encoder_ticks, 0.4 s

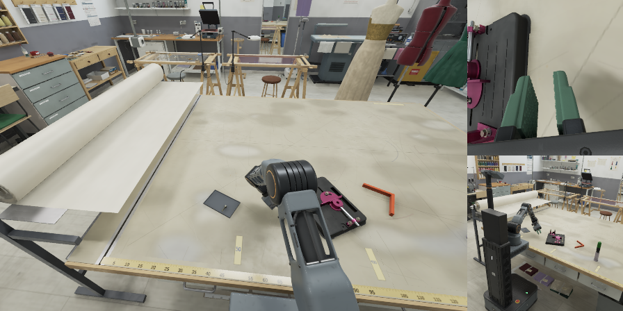R joints -14 57 84 -38 86 10, 493 -8 831, -39 -73 -55, -53 67 -52, 19. Torso joints 465. Base. Camera 25 174 1502, 76 7 -64, 9 -100 0
1884,2692,3000,1616,3030,2164,19,465,0,0,2048

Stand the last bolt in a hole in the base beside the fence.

1871,2711,2908,1786,3066,2232,19,465,0,0,2048
